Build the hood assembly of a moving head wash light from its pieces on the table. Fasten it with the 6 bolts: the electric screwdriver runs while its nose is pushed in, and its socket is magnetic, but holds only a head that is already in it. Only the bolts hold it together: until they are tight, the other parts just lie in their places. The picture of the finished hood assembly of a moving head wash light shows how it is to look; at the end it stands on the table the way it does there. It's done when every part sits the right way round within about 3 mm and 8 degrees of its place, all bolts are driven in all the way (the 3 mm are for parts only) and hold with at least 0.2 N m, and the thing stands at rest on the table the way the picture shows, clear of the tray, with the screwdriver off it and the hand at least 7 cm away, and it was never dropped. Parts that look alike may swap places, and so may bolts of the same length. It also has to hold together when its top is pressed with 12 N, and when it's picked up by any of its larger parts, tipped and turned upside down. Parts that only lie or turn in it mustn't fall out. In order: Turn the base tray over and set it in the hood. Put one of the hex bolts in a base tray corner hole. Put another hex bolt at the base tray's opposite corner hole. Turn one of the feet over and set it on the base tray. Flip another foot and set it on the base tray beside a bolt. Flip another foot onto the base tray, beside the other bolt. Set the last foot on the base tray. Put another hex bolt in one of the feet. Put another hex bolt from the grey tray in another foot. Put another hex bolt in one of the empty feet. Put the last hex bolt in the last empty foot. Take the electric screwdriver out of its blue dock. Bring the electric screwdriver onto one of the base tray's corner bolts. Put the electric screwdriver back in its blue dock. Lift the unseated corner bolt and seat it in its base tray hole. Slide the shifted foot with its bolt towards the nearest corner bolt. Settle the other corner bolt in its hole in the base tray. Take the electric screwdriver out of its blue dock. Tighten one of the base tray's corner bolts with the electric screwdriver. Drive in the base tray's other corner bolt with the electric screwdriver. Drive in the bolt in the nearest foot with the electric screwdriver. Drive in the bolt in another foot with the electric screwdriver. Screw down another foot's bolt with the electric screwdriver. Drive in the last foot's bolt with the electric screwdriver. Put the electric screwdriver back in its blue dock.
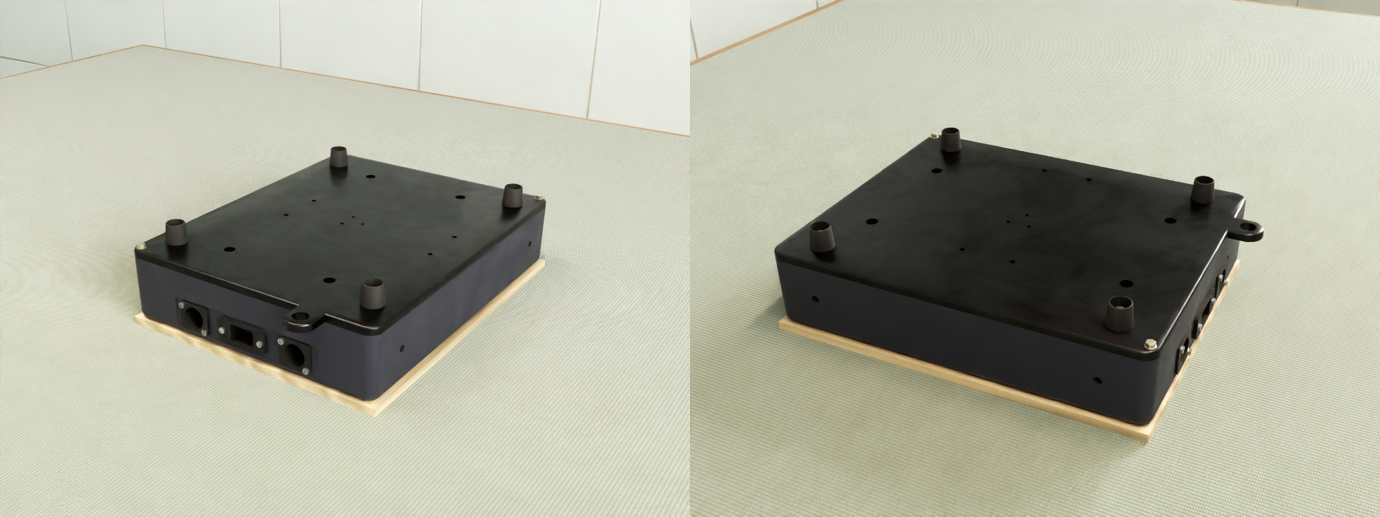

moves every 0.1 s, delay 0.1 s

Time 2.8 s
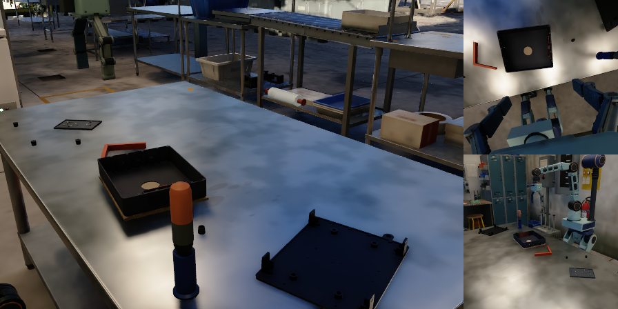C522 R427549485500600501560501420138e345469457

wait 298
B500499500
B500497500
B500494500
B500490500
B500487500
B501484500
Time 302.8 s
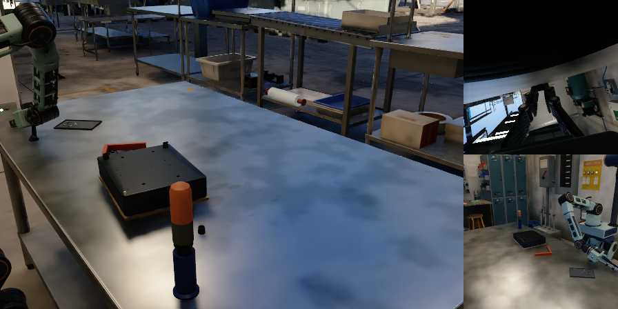C522 R300627640433535565431502428015e370531551

R500496500496500495500
R499493501491500491500
R498492501485499485500
R498493501481499480500
R498495501479500479500
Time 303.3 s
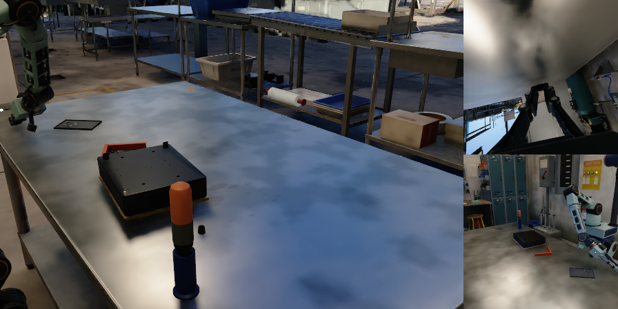C522 R300624640440556557432502427015e361517553

R498496502480500480500
R498496503481500480500e419465519
R498497503482500480500e423478516
R498498502481500479500e426489516
R497500502479500478500
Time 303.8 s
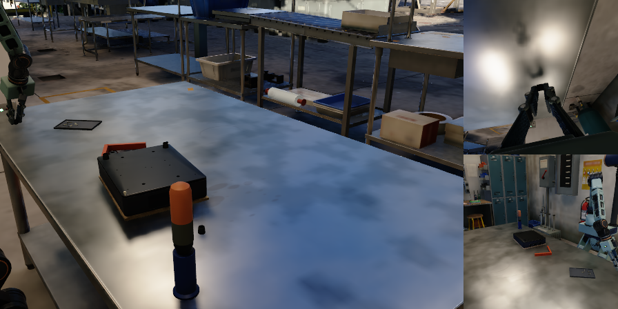C522 R299623641468590530433501426015e321494563

R498501503479501477500e430513521
R498503503479500476500
R499505502479500477500
R499506502480500478500
R500506501485500483500
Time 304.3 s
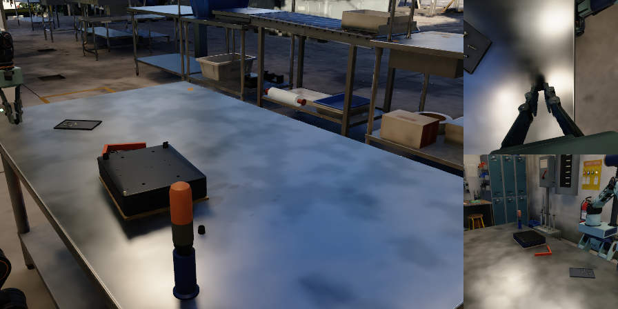C522 R297623643508599493432500426015e287503574

R500507500492500490500
R501506499497500496500
R500505499
R500503499
R500502499
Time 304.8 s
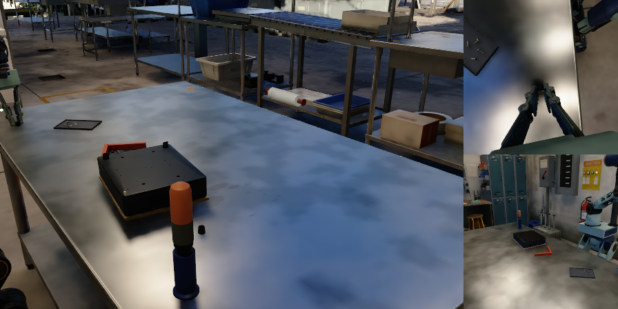C522 R297626643521596483432501426015e278515580

hold
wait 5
R500500500500500500515
hold
hold
hold
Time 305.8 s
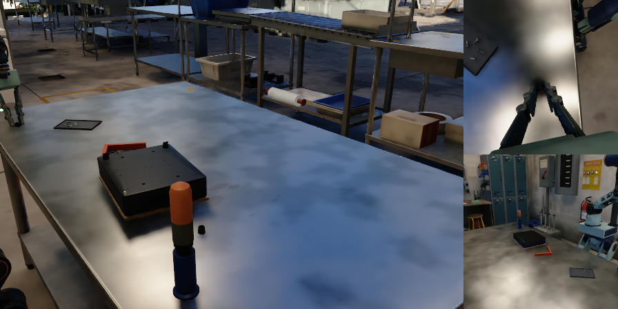C522 R298626643521596483432501426029e279515580

hold
R499498499503500503500
R500493498507500507500
R502489497512500513500
R504489496516500518500
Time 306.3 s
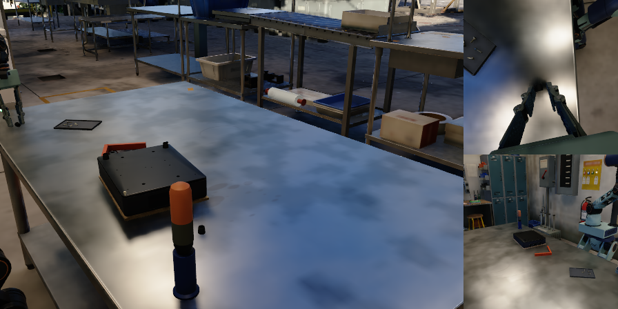C522 R297625643517597486432501426030e280510577

R506491495519500521500
R507493495520500521500
R507496494520500521500
R507499494519500521500e566491479
R508500494519500520500e564502482
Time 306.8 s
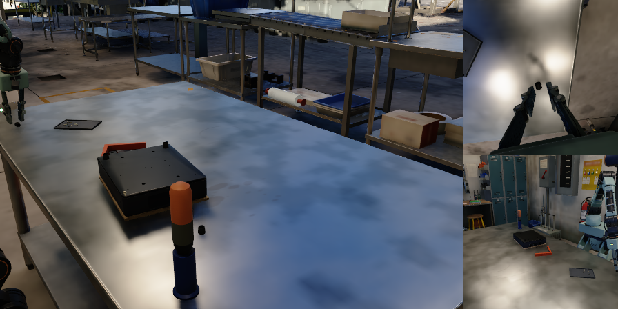C522 R299621640479596521432501426030e307492564

R506501495519500520500e565511484
R507502495519500521500e572522485
R506504497520500521500
R506504498521500522500
R506503498521500522500
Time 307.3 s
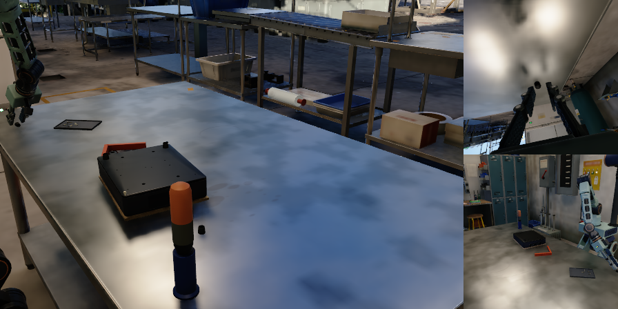C522 R303622636448569550432502427030e343500556

R505503498517500518500
R504503498513501514500
R502501499508501508500
hold
hold
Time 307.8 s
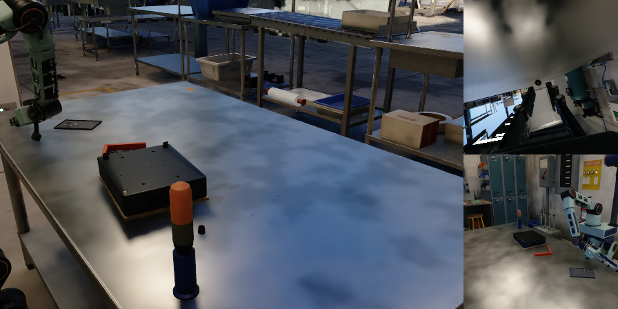C522 R305624635433536565431502428030e366522551

hold
hold
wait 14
R501500501
R502501501500499500500
R501503502
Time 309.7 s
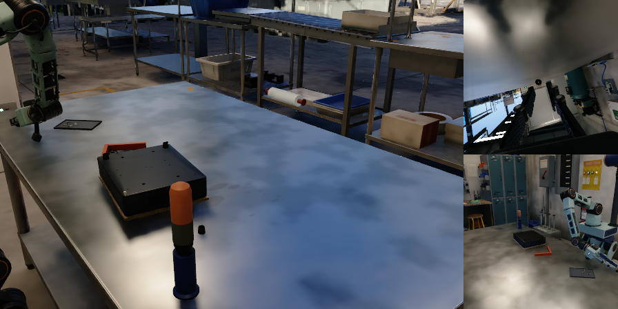C522 R305624635433535565431502428030e366523551

R498505505
R495506507
R495506506
R496505503
R498503502
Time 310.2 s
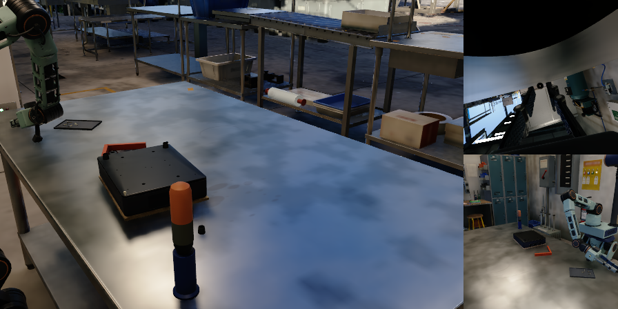C522 R304626638432535564432501427030e366526553

R499502501e498502503
hold
hold
hold
R500500500500500500478
hold
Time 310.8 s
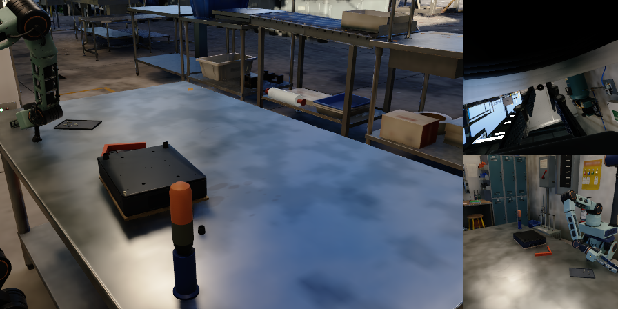C522 R303627638432535565431502427030e365526554

hold
hold
hold
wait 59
R500499500
R500497500
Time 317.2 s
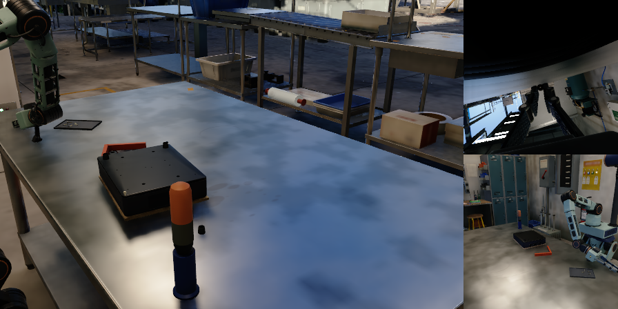C522 R303627638432535565431502427014e365526554

R501493499
R503490497
R507488492499500499500
R512486486497501497500
R519486478495502495500
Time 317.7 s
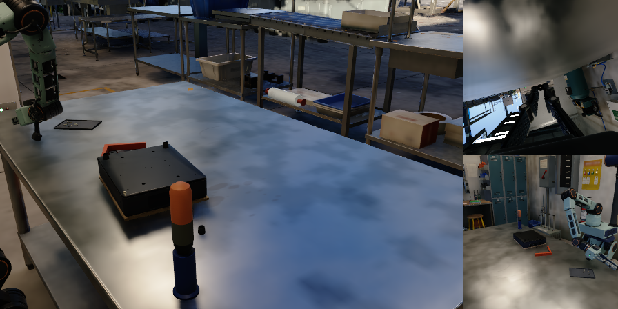C522 R305623637433536565431502427014e365522552

R524488471493502494500
R528490466492502493500
R531491464492502492500
R532492463492503492500
R532493462491503492500
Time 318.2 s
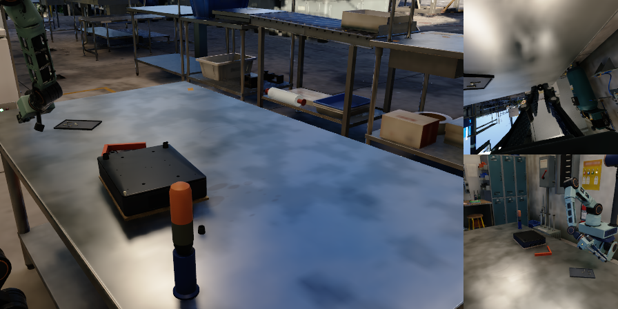C522 R318617621441552562428502431014e359502540

R532494461491502492500
R532495461491502493500
R533496462490503493500
R533495462490502493500
R534494462490502493500
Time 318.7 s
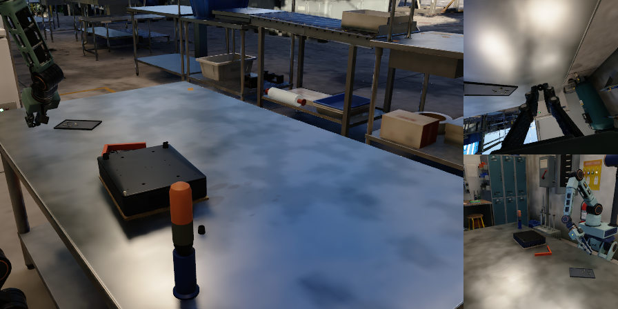C522 R336613600454569556424502435014e348487529

R533495463491503493500
R533495463490503492500
R533494463490502493500
R533494463490502493500
R533495462490503493500
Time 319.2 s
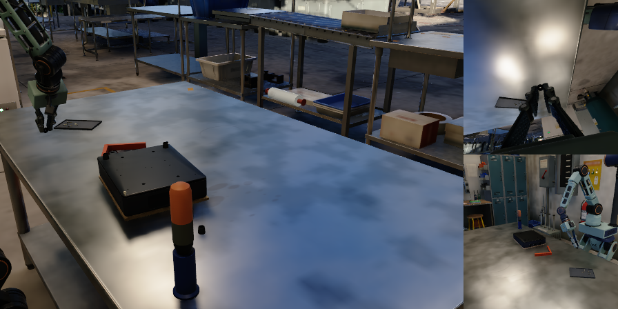C522 R354610580467583545421501439014e338479522

R533495461489503493500
R534495461489503493500
R535494461489503493500
R534495462490503494500
R534495462489502494500
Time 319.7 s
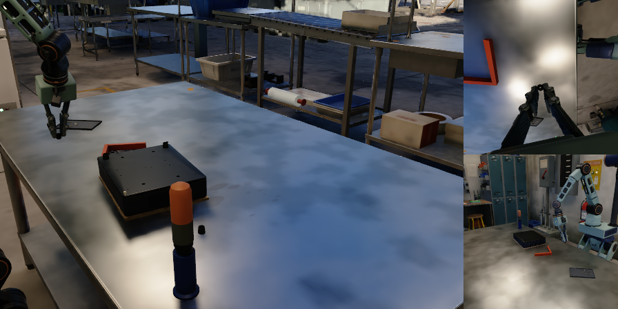C522 R372607559480593531417501444014e333476518

R534495461489502493500
R534494461489503493500
R533495463489503494500
R532496463489503494500
R533496462489503494500
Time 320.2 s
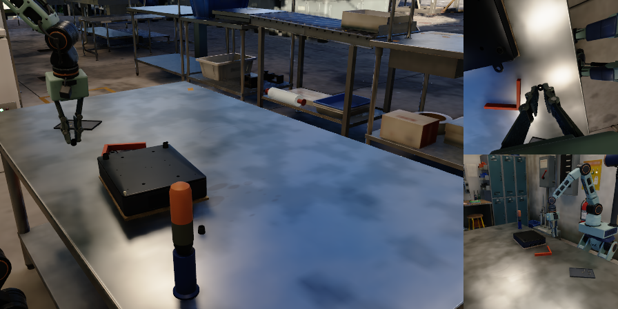C522 R388604540492598515415501448014e333476517

R534495462489503494500
R533496462489503494500
R533497462489503494500
R533496461489503494500
R533496460488503494500
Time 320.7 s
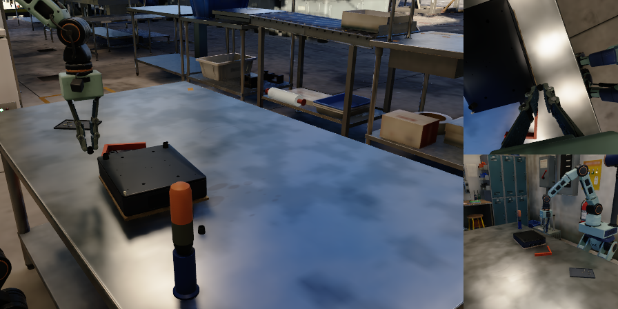C522 R408601518503600494412500453014e337478519

R532497461488503495500
R533498461489503495500
R533498462489502495500
R532498463489502495500
R528501467490502495500
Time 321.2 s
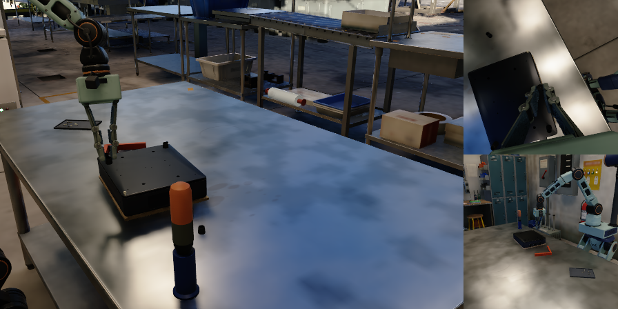C522 R426599496511596474409499458014e347484523

R523504473492502496500
R517506481494502497500
R511508488496501498500
R505507494
R501505498499500499500
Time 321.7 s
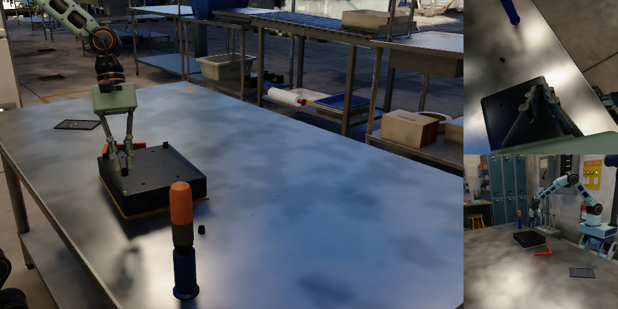C522 R437601484515591461408499462014e355492526

R500503500
hold
hold
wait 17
R500502500
R501505500
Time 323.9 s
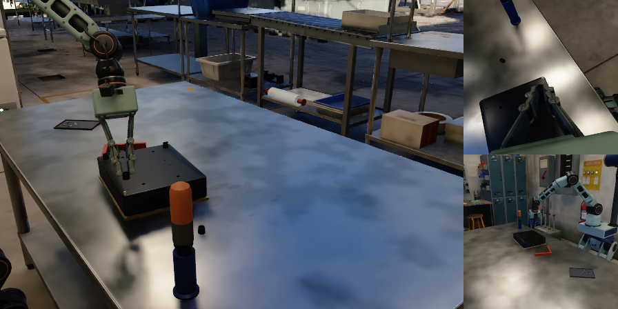C522 R438603483516590460408500462014e356492526

R501508500
R500511500
R500512500
R500510500
R500507500
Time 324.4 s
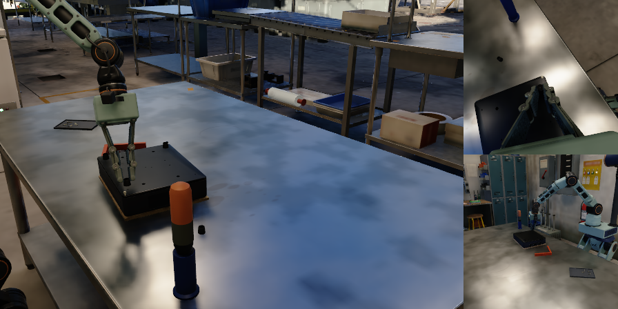C522 R438607483516590460408500462014e358495527

R500504501
R500502501
R500502500
hold
hold
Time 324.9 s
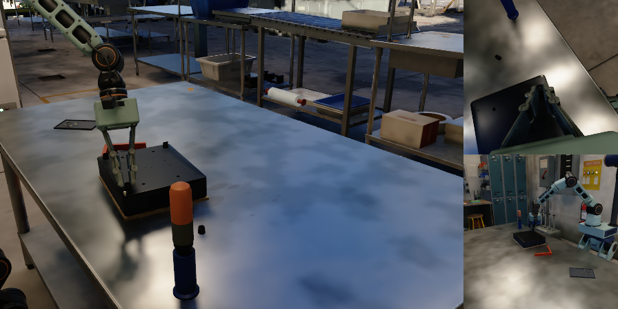C522 R438610483516590460408500462014e359496527

hold
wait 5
R500501500500500500514
R500501500500500500513
hold
hold
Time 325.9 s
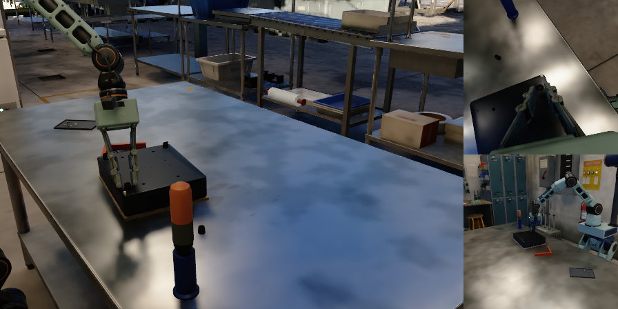C522 R438610483516590460408500462023e359496527

hold
R501499500
R500496500
R500492500
R500488500
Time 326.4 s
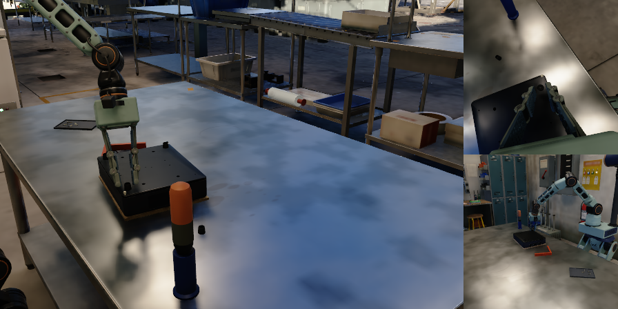C522 R438609483516590460408500462027e358495527

R500486500
R499486500
R500488500
R500491500
hold
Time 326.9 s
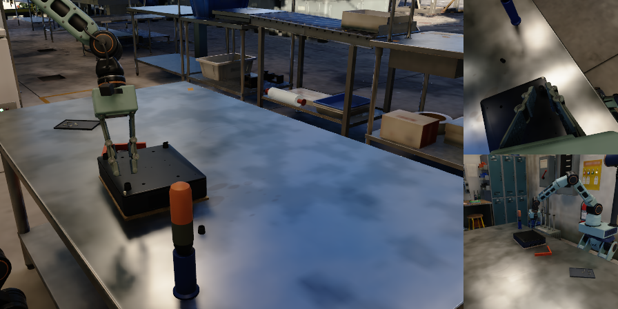C522 R438602483516590460408500462027e355492526

R500499500
hold
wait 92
B500496500
B500490500
B500483500
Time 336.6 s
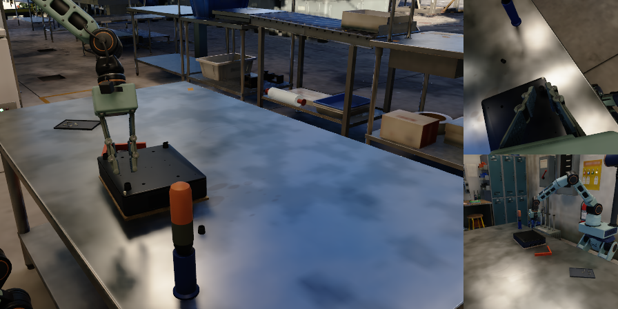C522 R438601483516590460408500462027e355492526

B500478500
B500473500
B500469500
B500466500
B500465500
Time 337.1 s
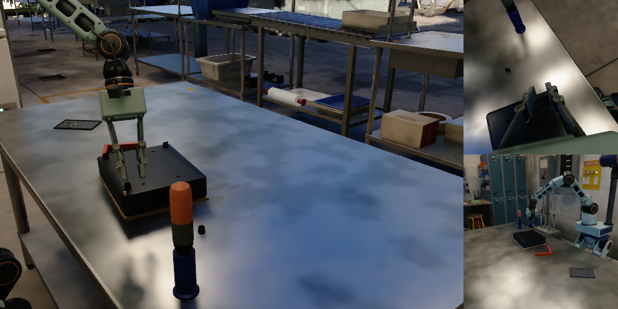C522 R446601473516590460408500462027e363492516

B500465500
B501467501
B501469501
B500472500
B500477500
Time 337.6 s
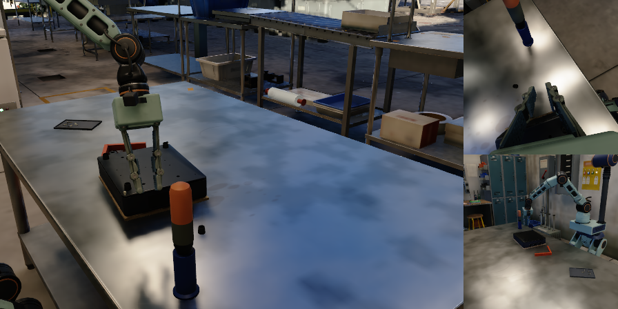C522 R456601459516590460408500462027e374492501

B500482500
B500487500
B500494500
hold
hold
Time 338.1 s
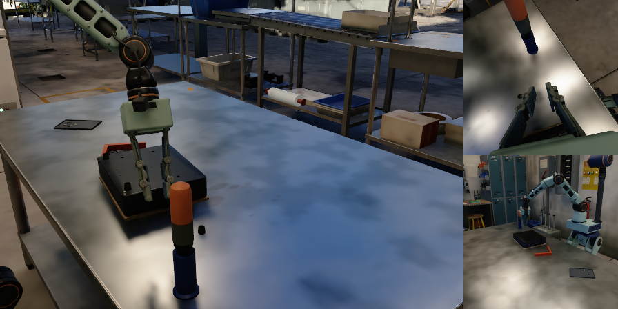C522 R462601451516590460408500462027e379492494

hold
hold
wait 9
R501500501500500500513
R504502503503498501500
R508505507506496503500
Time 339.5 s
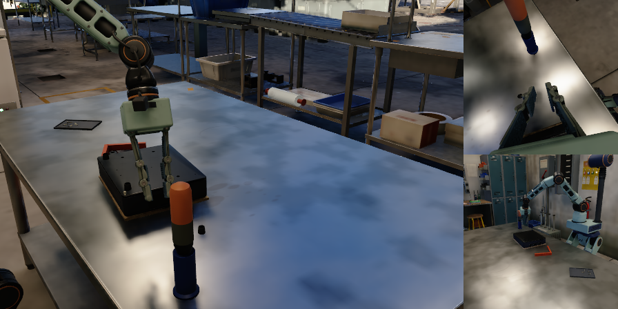C522 R462601451516590460408500462027e379492494

R514509511511493505500
R520513517515490507500
R524518520518488509500
R524523521518488509500
R519523517514491508500
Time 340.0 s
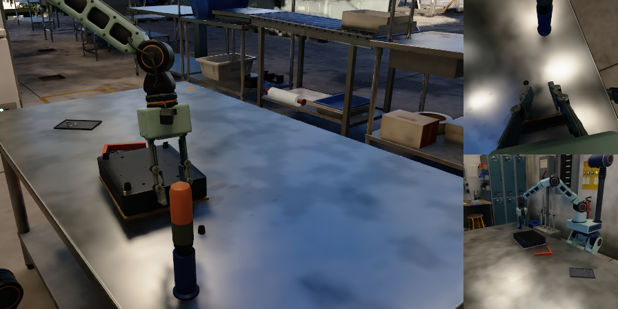C522 R469606457511597479413499450040e389498482

R513519513510493505500
R507514508506496502500
R502509503
R501505501501500500500
hold
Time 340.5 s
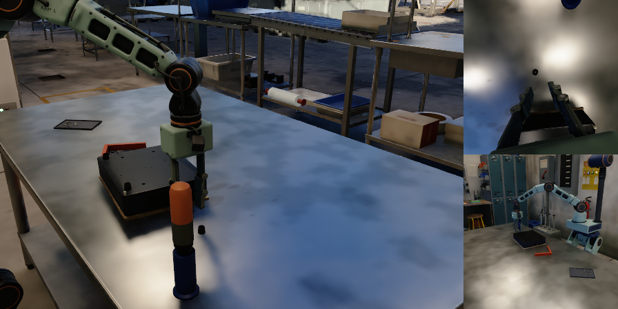C522 R477616464501600499420501440040e398510474

hold
hold
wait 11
R501501499500500500488
R503502496
R507505493
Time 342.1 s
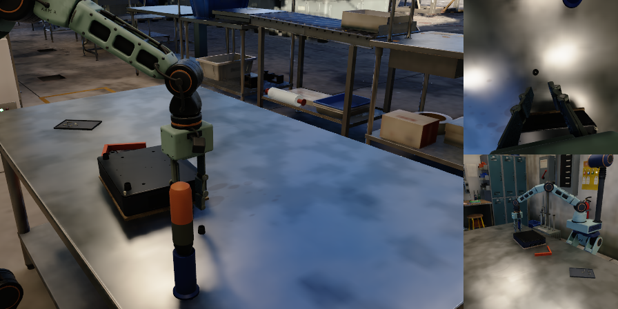C522 R477617464501600500420501440040e399510474

R510507490
R511508489500499500500
R510509489
R508510491
R505511495
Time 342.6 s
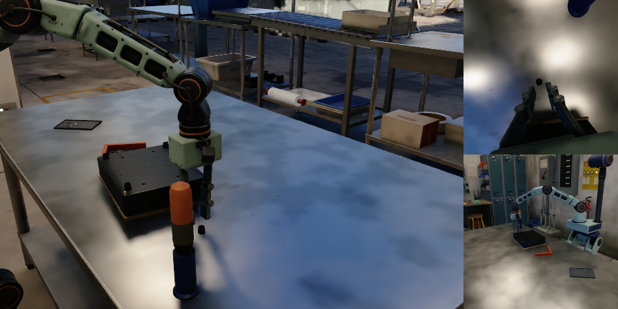C522 R481620460501600500421501439028e403517471

R503509497
R501507499
R500505500
hold
R500502500
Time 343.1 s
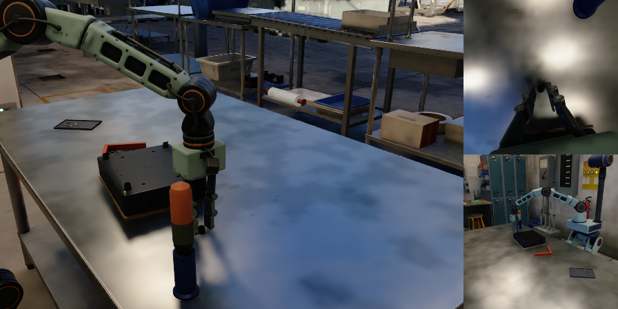C522 R483625458501600500421501439028e404520470

hold
R500500499500500500481
hold
hold
hold
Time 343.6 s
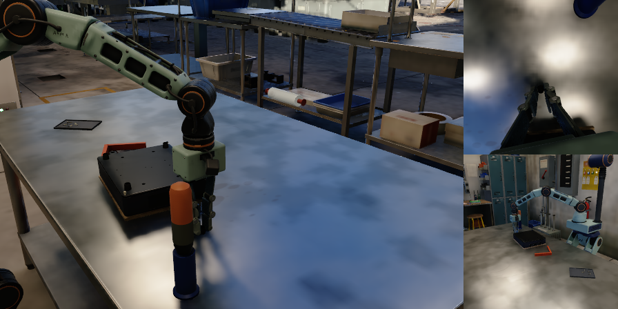C522 R483625458501600500421501439015e404520470

hold
hold
hold
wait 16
R500498500
R500495500
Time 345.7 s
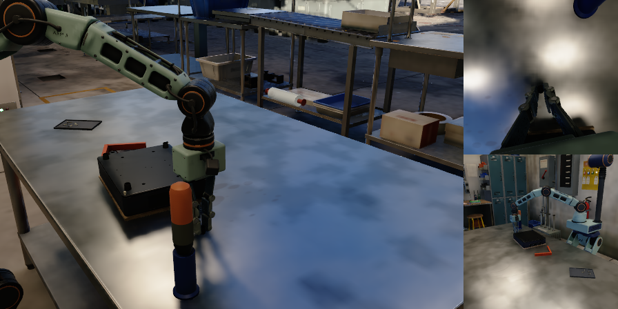C522 R483625458501600500421501439014e404520470

R500491502
R500487505
R499482511
R497478518
R496478526
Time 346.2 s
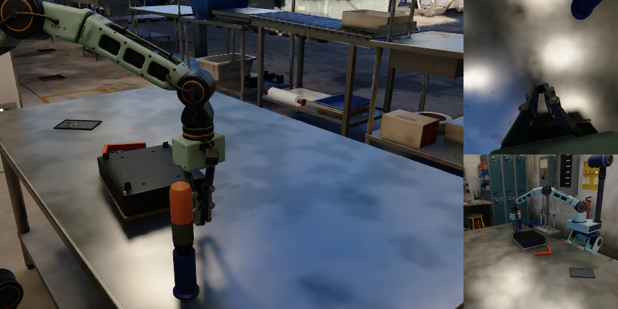C522 R483621459501600500421501439014e403517471

R496477533
R495477538
R494477540
R493479540500501501500
R493482541
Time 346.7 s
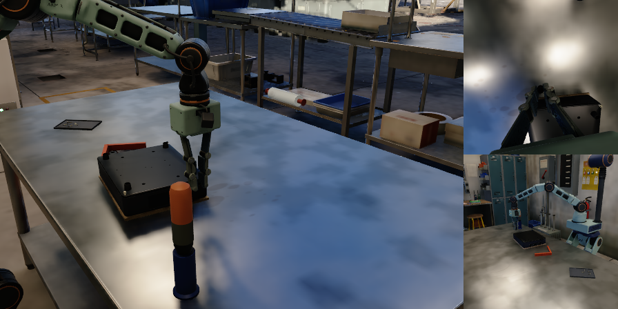C522 R481608476502600499421501439014e398509480

R494487537
R496492533
R498497525
R499502518
R500504509
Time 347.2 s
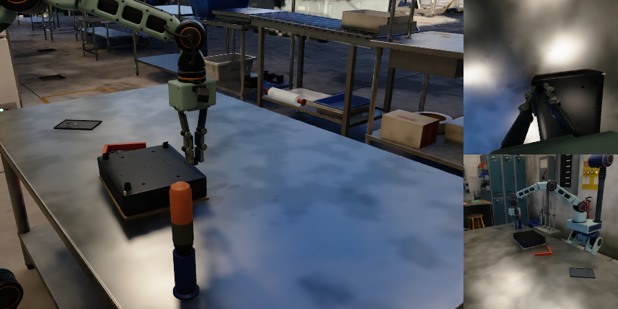C522 R478601497501600499420500440014e394507489

R500505504
R500504501
hold
R500500500
hold
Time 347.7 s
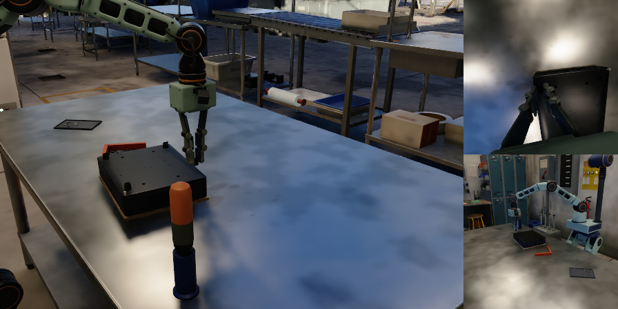C522 R478602499501600499420500440014e395508490

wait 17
R500501500
R500504500
R499508501500500499500
R499511501
R500511501
R500511500
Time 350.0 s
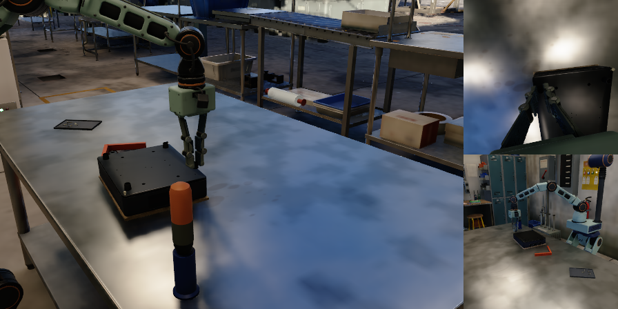C522 R477605500502600499420501440014e395508491

R501508500
R500505500
R500503500
hold
R500501501
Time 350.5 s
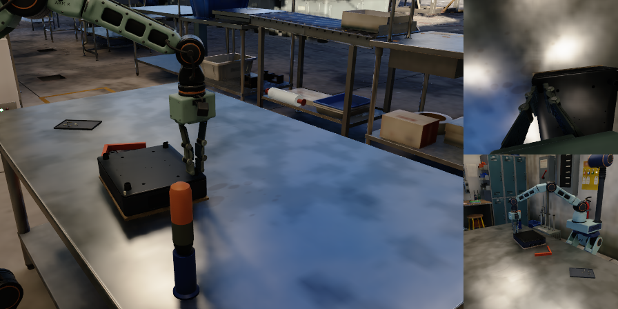C522 R477610500502600499420501440014e396510491

hold
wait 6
R500500500501499500514
R500500500501499500512
R500500500500500500500
R500500500
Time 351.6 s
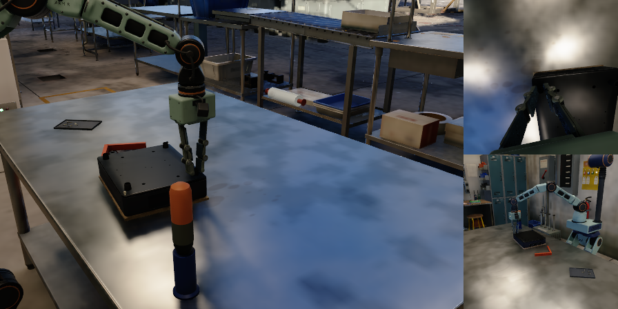C522 R477610500502600500421502439027e396509491

hold
R500499499
R500497500
R501492500
R501488500
